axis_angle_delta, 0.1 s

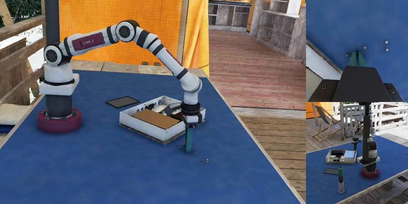R 501 -175 13, 6 0 -100, 9 -100 1, 6. Camera 283 -1167 557, 7 93 -35, 100 -5 8

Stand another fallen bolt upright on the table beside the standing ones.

position: 0.0 0.0 0.6; gripper: 0.4
